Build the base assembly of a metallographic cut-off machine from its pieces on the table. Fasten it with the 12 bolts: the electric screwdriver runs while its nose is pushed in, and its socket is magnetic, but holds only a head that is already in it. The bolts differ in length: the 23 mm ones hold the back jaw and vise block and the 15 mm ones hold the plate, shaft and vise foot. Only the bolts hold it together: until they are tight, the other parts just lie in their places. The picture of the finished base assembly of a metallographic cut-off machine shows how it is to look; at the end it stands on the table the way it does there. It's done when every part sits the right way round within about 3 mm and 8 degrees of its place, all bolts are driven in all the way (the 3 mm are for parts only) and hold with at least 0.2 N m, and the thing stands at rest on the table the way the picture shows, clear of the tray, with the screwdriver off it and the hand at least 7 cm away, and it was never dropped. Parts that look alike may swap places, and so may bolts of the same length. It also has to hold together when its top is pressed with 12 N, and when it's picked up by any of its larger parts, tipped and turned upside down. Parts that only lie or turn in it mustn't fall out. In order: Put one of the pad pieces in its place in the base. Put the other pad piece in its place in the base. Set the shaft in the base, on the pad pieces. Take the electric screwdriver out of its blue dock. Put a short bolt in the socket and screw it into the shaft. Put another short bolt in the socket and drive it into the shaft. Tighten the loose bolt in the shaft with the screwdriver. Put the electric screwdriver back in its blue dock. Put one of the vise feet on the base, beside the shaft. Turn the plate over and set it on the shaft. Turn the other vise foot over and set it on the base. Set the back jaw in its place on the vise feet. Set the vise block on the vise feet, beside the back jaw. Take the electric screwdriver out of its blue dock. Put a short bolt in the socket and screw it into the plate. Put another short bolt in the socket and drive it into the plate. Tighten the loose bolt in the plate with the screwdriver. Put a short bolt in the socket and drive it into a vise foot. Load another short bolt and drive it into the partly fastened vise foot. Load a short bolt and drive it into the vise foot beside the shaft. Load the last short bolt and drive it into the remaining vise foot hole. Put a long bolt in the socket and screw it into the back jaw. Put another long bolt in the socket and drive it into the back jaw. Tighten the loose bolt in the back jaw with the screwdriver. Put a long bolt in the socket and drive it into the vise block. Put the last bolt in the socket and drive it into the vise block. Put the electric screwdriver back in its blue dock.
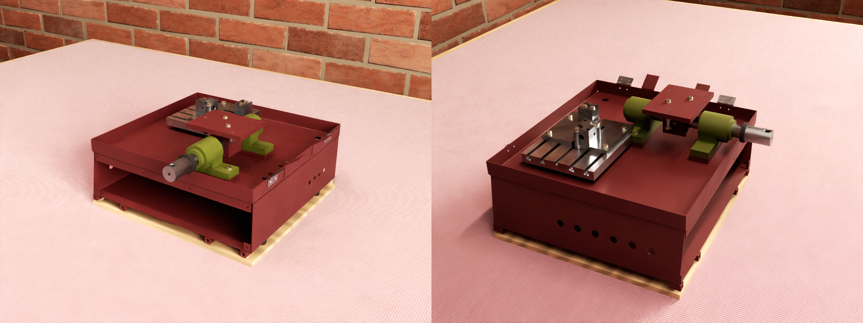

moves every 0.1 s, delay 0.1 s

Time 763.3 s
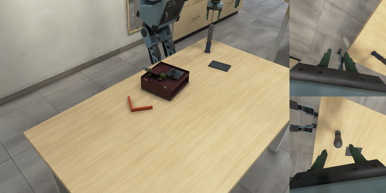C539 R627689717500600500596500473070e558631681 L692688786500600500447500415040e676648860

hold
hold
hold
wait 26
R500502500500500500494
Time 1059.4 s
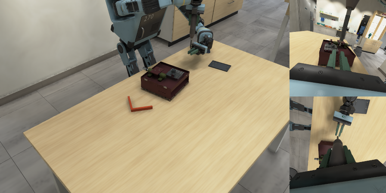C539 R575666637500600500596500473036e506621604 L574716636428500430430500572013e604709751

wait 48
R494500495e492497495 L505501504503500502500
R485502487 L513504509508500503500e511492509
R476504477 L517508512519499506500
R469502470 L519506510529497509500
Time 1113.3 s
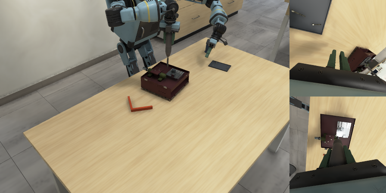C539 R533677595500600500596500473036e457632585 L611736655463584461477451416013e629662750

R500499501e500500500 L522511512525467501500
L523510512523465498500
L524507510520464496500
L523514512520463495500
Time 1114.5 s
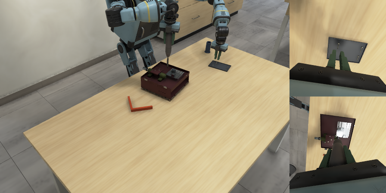C539 R533677595500600500596500473036e457632585 L634746667500600500580500440013e627650733

hold
hold
hold
hold
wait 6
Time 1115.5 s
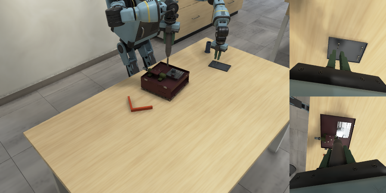C539 R533677595500600500596500473036e457632585 L634746667499600500580500440013e627650732

hold
hold
hold
hold
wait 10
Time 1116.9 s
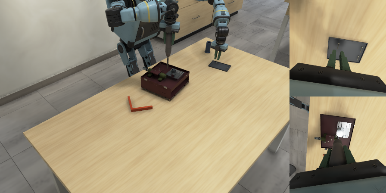C539 R533677595500600500596500473036e457632585 L634746667499600500580500440013e627650733

hold
hold
hold
hold
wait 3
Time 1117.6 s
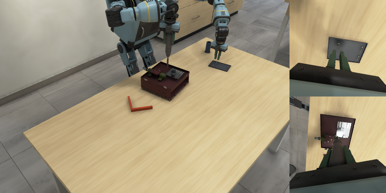C539 R533677595500600500596500473036e457632585 L634746667499600500580500440013e627650733

hold
hold
hold
hold
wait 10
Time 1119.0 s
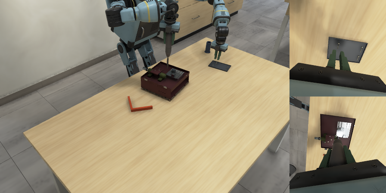C539 R533677595500600500596500473036e457632585 L634746667499600500580500440013e627650733

hold
hold
hold
hold
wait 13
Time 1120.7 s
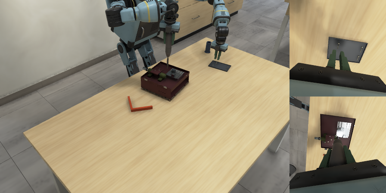C539 R533677595500600500596500473036e457632585 L634746667499600500580500440013e627650733

hold
R500500500 L500506501500500500503
R500503500 L501516502
R500507500 L501521503501500500494
R500511501 L501519502
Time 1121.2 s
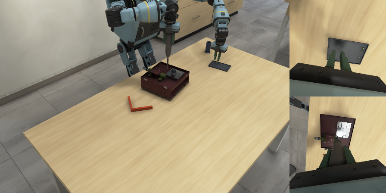C539 R533678595500600500596500473036e457633585 L634749667499600500580500440016e627652732

R500512501 L500513502
R500512501 L500509501
R500509501 L501505500
R500507500 L501504500
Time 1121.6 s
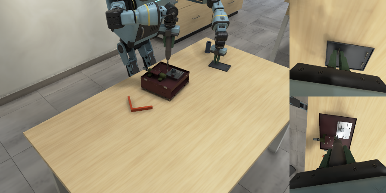C539 R533684595500600500596500473036e457635584 L634755668499600501580501440010e626656731

R500505500 L500502500
R501503500 L499502499500500500503
R501502500 L500501499500500500490
L500501500
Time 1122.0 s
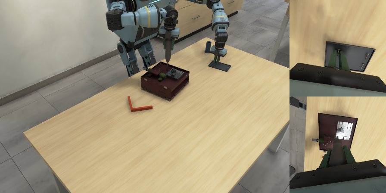C539 R533687595500600500596500473036e457636584 L634756668499600501580501440013e626657730

R500500500
R500500500
hold
hold
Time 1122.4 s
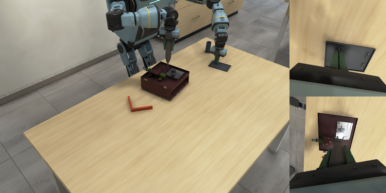C539 R533688595500600500596500473036e457637584 L634757668499600501580501440002e626657730

R500499501
R499499502
R499499501
R498499500
